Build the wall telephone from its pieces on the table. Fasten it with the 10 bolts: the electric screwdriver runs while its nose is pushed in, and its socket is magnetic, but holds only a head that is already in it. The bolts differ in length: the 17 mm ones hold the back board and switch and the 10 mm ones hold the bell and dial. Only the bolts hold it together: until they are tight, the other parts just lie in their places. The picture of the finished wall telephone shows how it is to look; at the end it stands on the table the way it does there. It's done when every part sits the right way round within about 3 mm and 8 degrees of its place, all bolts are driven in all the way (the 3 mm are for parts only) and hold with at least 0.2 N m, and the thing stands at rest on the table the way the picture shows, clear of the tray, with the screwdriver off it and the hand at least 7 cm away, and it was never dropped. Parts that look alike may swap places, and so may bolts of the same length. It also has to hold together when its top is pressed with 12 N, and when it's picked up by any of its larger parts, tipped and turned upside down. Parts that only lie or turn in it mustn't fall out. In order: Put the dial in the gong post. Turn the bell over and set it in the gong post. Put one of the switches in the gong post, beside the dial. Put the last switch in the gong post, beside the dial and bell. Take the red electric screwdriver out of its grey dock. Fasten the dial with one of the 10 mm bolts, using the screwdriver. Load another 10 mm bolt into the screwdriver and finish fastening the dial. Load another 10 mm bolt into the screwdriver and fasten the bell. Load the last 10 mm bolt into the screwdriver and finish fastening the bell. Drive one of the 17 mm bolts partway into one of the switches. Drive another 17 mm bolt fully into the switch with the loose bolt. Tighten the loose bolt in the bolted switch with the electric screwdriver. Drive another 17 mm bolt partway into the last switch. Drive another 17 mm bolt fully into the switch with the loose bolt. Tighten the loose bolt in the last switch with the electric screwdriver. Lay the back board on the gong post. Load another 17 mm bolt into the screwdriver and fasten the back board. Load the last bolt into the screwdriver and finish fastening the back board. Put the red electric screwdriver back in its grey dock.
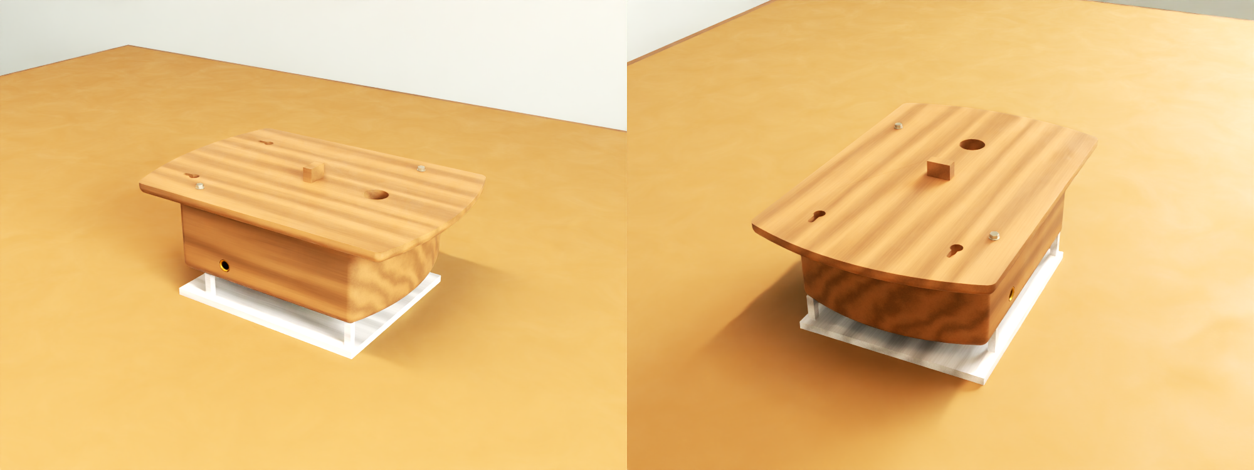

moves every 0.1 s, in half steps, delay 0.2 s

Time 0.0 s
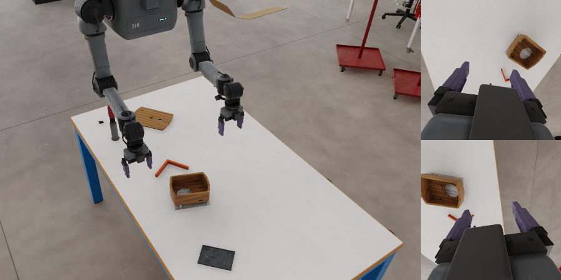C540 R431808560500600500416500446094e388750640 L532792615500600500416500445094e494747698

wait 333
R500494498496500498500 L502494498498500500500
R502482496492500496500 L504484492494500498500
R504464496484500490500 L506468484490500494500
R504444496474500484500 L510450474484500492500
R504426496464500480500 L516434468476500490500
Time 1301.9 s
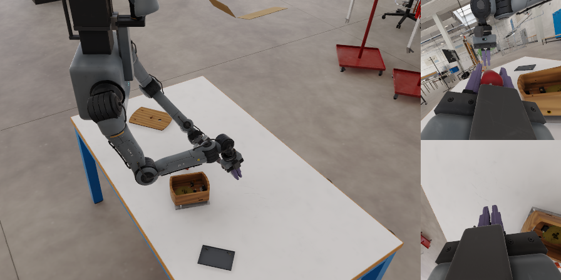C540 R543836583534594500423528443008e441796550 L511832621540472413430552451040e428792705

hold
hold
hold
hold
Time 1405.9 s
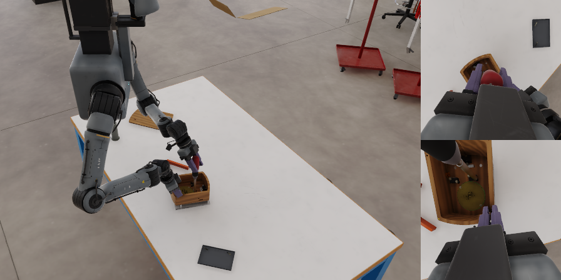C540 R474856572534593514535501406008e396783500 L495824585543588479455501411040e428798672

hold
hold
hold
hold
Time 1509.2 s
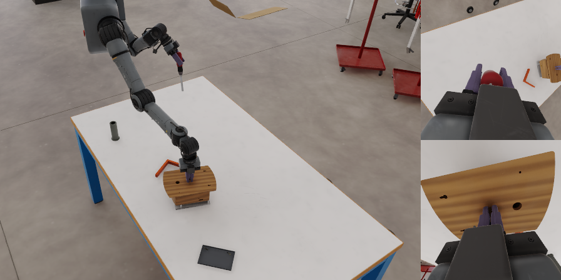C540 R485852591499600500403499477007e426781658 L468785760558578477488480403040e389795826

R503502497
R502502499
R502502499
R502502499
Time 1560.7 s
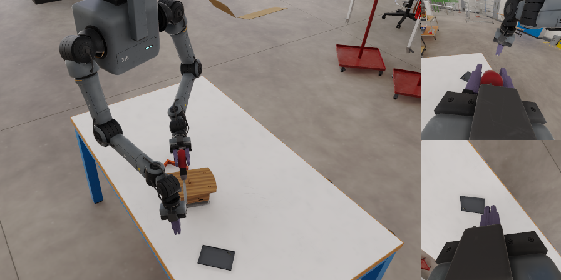C540 R479825495513598483401513496002e406756565 L479800562512509401401509489040e483759696

R528552563517492507500 L501544484487506489500
R524542552515494507500 L502530482492504493500
R516528535509496505500 L504518482
R511516525506496502500 L502508486
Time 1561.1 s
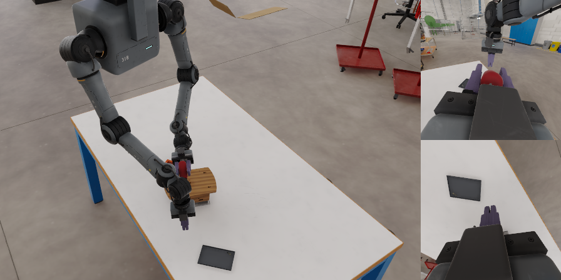C540 R485837509508600496401507491002e414754566 L479811559506497400402517493040e479761685

L500502494
R499502502
hold
L502500501498500499500
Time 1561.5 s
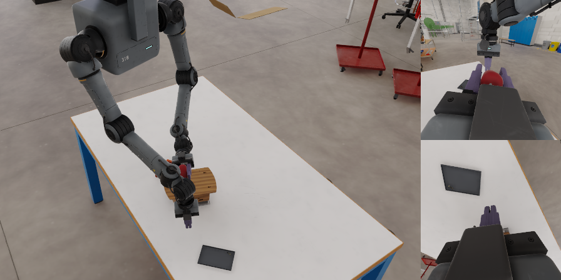C540 R487839512507600499401507490002e416753566 L479813557506497400402517493040e478761683

R500500500
L501498498
hold
hold
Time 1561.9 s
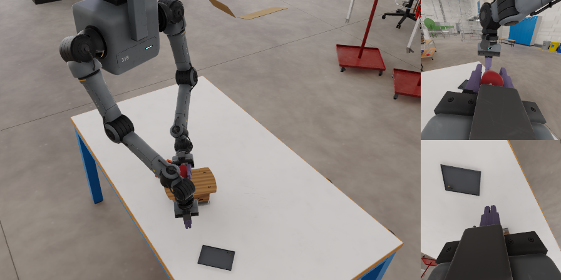C540 R487839512507600499401507490002e416753566 L479813557506496400402517493040e478761682

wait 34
L502498494
L502500488
L501500484
L501502484
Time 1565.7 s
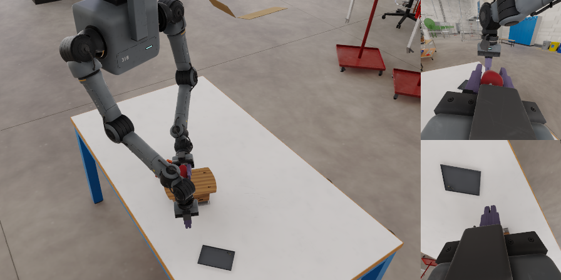C540 R487839512507600499401507490002e416753566 L480813556506496400402517493040e478761681

L502502486
R500498500 L503502490
L502502494
L500502494
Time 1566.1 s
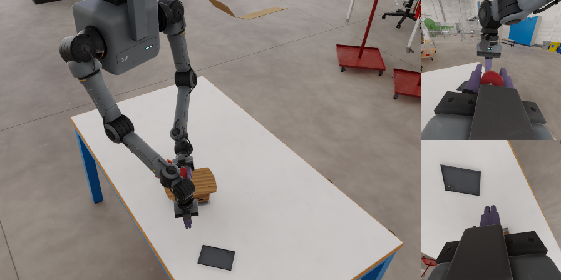C540 R487839512507600499401507490002e416753566 L480814553506496400402517493040e477761678

L500502494
hold
hold
L501500498
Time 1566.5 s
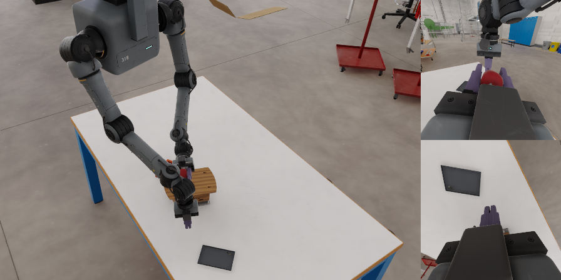C540 R487839512507600498401507490002e416753566 L480814552506496400402517493040e477761676

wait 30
L504502501
L505504506
hold
L496500501
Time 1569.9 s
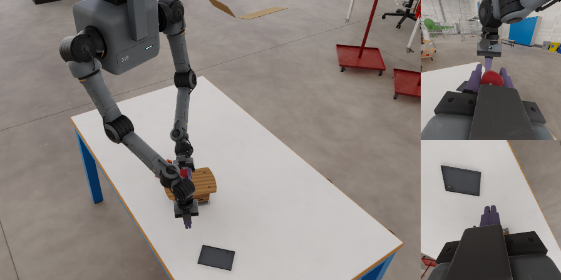C540 R487839512507600499401507490002e416753566 L480815553506496400402517493040e477761677

L495498496
L501494496
L504496499
L504502501
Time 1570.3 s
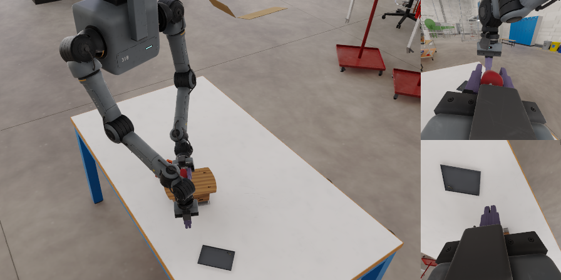C540 R486839512507600499401507490002e416753566 L480814552507496400402517493040e477761677

L497504501
L495498496
L499496497
L507496498
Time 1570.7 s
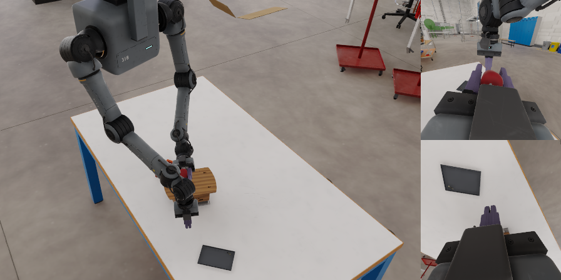C540 R486839512507600499401507490002e416753566 L480815553507496400402517493040e476761677

L506500500
L500504500
L494502498
L495496496
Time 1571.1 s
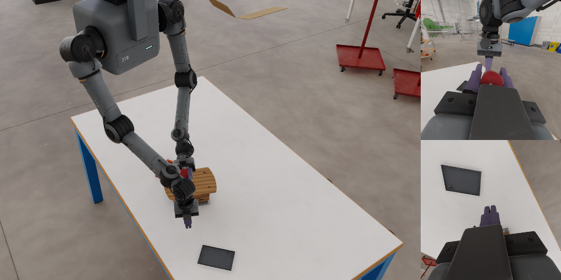C540 R487839512507600499401507490002e416753566 L481815553506496400402517494040e477761676

L501496496
L506500500
hold
L501500498
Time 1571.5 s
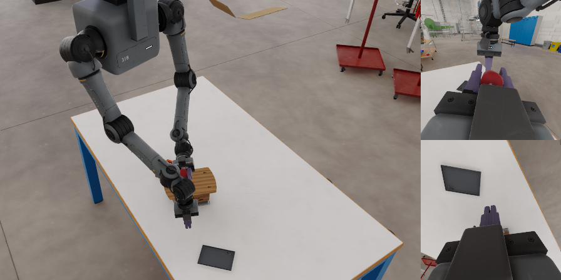C540 R487839512507600499401507490002e416753566 L480814553506496400402517493040e477761677

hold
L499500497
hold
hold
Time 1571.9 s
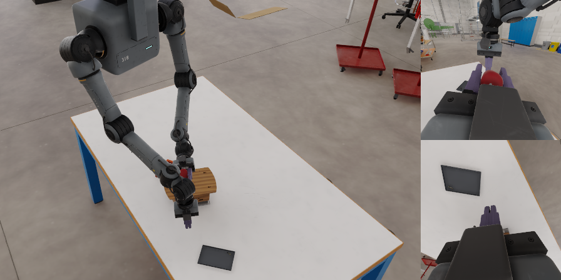C540 R487839512507600499401507490002e416753566 L480815553506496400402517493040e476761676

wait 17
L499500497499502496500
L497500497502510482500
L497500495505516470500
L497500495504518468500
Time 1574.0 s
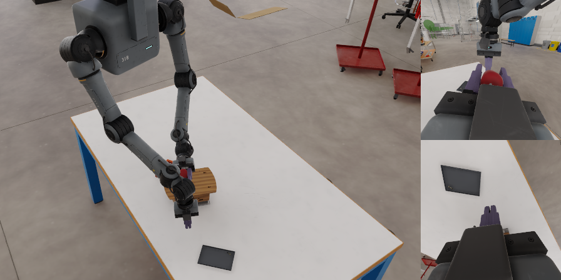C540 R486839512507600499401507490002e416753566 L480815552503496400403523496040e478760676

L495502496504516468500
L493502496505516466500
L495502496505518466500e547482490
L499502497504518468500
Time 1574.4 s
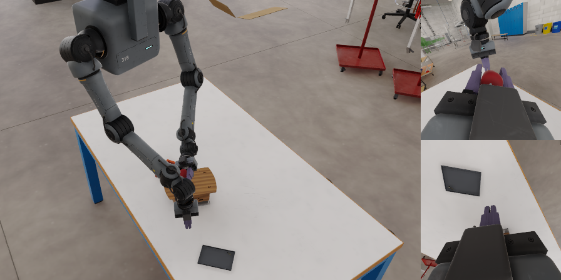C540 R486839512507600498401507490002e415753566 L479815552490501401412547509040e487758676

L499502497503516471500
hold
L498498499501502496500
hold
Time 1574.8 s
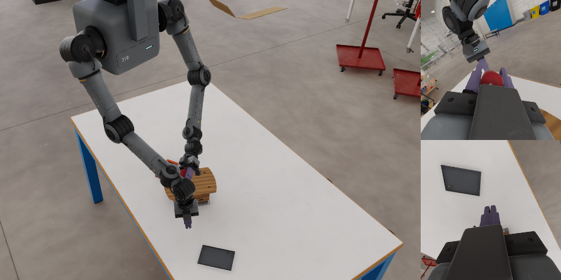C540 R487839512507600499401507490002e416753566 L478816552480506402424562519040e495755674

hold
hold
hold
L501500498
hold
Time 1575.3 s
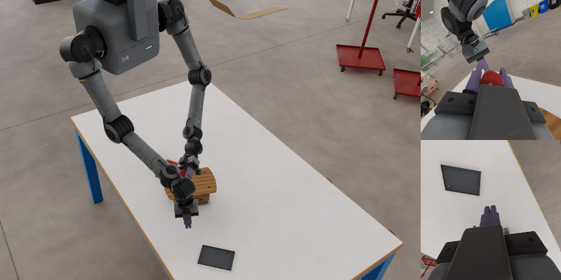C540 R487839512507600499401507490002e416753566 L478816552480506402424562520040e495755674

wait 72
R500500500500500500514
R500500500500500500507
R500500500
hold
hold
hold
L500498500
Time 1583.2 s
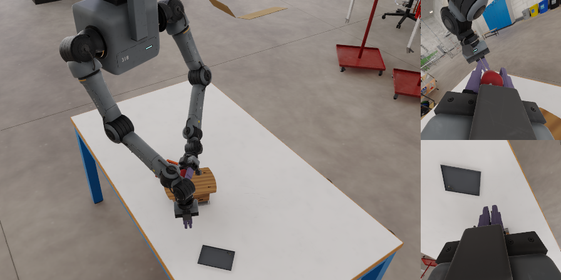C540 R487839512507600499401507490008e416753566 L478816552480507402424562520040e495755674

R498492499 L498494508
R496478499 L496488518
R496468501 L495486523
R497464501 L495486522
R498474499 L498490514
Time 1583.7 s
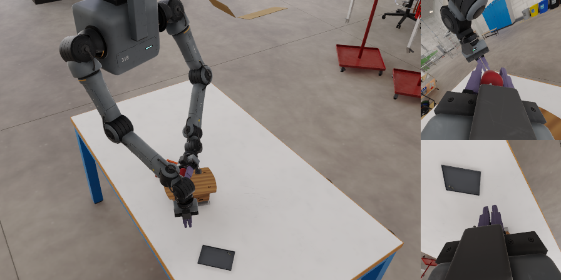C540 R486836512507600499401507490008e414754568 L478814555480507402424562520040e497754678

hold
hold
hold
hold
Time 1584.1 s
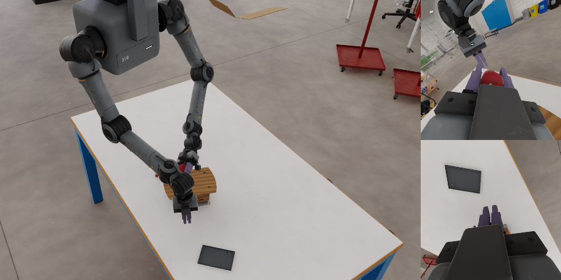C540 R486832512507600499401507490008e413755568 L477813557480507402424562520040e498754680

L500498500
hold
hold
hold
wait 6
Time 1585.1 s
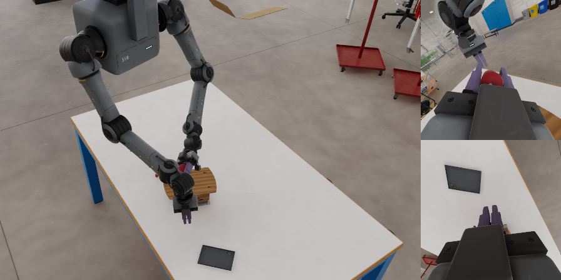C540 R486832512507600499401507490008e413755568 L477813557480507402424562520040e498754681

hold
hold
hold
hold
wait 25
